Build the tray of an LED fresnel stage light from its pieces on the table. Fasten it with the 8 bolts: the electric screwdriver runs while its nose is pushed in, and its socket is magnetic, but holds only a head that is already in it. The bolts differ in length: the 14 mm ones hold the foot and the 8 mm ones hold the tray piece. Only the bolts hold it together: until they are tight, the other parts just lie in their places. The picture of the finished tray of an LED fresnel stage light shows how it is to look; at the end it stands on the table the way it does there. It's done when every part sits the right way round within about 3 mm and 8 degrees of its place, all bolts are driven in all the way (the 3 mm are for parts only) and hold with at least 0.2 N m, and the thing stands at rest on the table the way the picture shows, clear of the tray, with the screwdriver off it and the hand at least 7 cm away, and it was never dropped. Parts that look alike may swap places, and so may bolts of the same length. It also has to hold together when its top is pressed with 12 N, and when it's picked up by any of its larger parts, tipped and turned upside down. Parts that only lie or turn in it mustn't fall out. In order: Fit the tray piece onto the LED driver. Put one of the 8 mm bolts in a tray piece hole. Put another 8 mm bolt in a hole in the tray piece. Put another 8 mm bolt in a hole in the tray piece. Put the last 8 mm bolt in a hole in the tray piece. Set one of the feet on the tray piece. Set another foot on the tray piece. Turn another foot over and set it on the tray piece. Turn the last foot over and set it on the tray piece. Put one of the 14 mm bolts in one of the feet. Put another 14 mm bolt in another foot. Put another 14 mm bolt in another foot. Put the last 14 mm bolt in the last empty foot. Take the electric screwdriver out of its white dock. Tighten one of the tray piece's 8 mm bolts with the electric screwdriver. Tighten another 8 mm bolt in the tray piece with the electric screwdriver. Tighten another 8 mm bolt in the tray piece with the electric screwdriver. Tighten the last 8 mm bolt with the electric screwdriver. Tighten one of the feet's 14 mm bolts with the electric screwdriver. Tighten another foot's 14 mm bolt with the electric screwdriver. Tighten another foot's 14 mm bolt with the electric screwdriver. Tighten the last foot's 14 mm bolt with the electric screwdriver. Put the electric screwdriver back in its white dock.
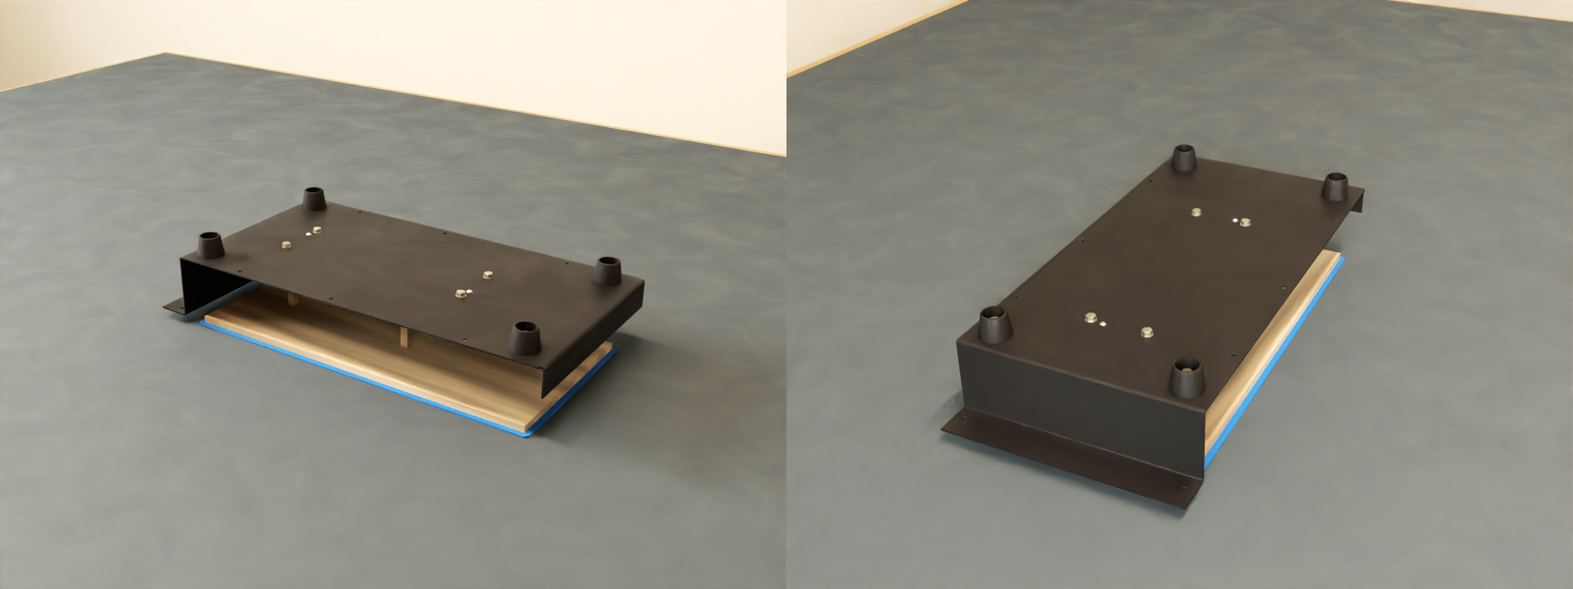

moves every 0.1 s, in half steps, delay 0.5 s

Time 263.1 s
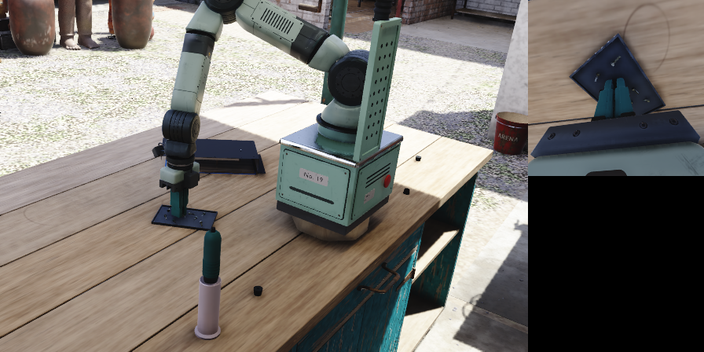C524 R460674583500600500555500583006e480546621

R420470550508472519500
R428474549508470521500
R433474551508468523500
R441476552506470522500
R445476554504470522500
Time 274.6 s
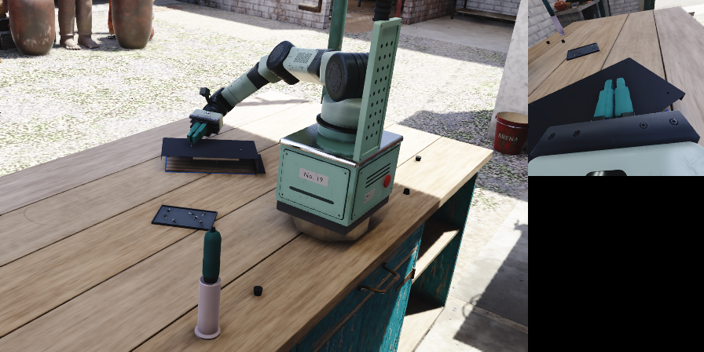C524 R458659673466527410406499535006e526596680

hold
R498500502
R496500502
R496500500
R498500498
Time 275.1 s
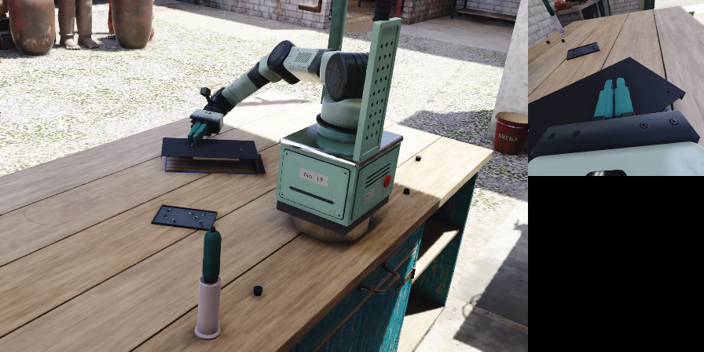C524 R458659674466527410406499535006e526596681

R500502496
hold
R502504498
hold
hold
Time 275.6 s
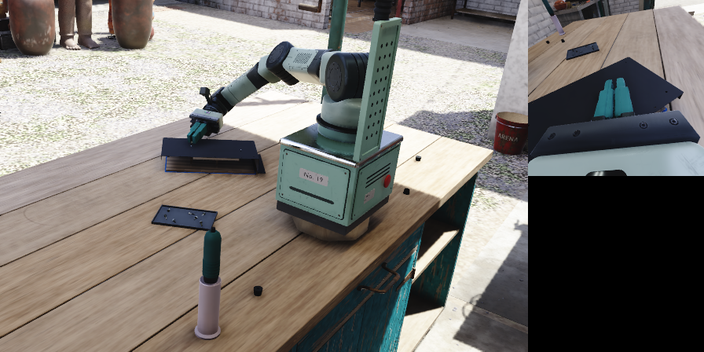C524 R458659674466527410406499535006e525596680

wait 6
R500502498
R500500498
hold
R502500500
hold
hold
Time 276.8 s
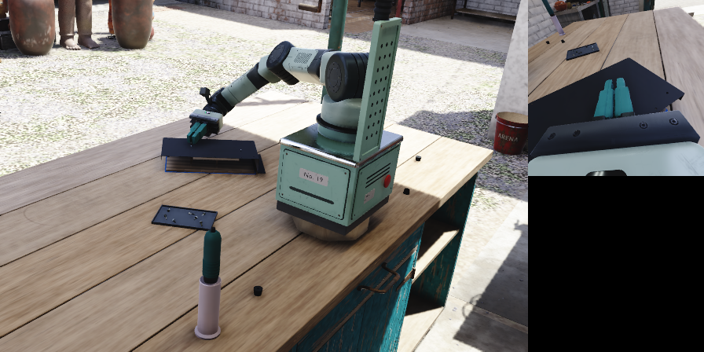C524 R458659674466527410406498535006e526596680

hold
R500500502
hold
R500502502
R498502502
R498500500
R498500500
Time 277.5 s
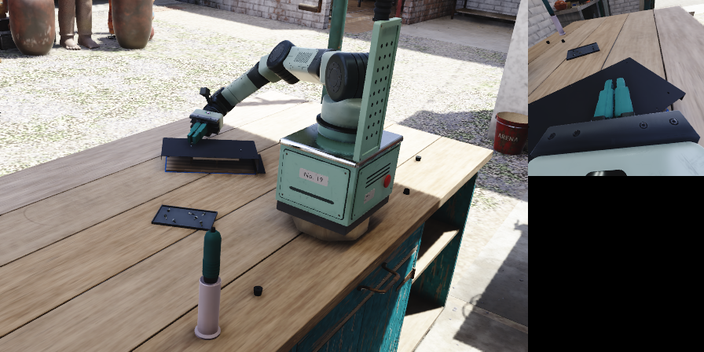C524 R458659673466527410406499535006e526596681

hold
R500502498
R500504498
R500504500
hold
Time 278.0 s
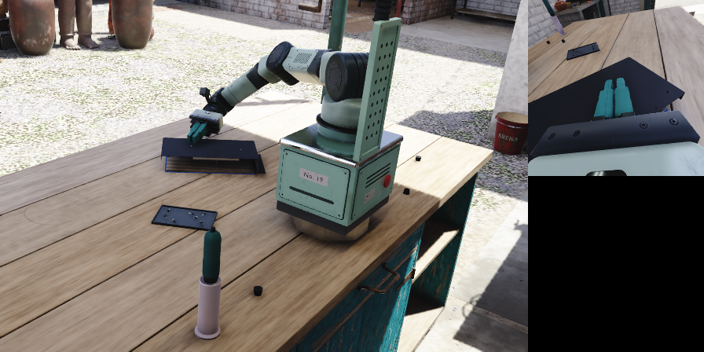C524 R458659674466527410406499535006e526596680

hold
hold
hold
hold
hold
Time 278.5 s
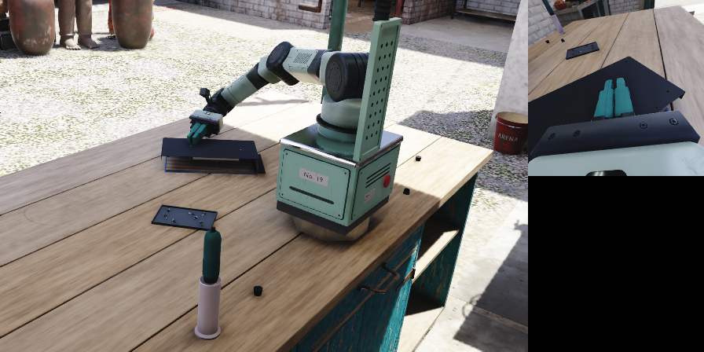C524 R458659674466527410406499535006e526596680

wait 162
R500502500
R500504500500500500514
R500502498500500500507
hold
R500500500
hold
R500496500
R500490500
R500484500
R500480500502498500500
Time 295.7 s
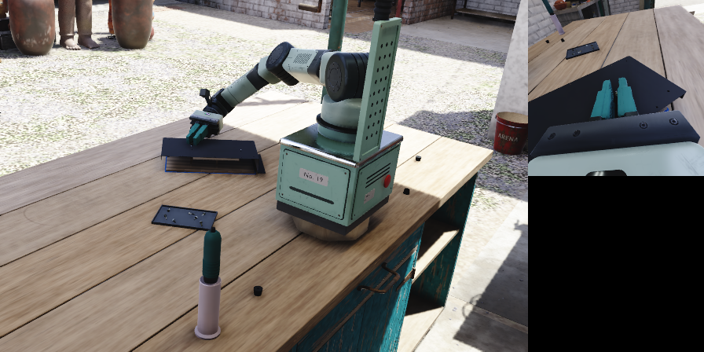C524 R458660673466527410406499535013e526597680

R499478494504494498500
R499478488508490497529
R496478480514484497500
R496482476518478496500
R495488472520474496500
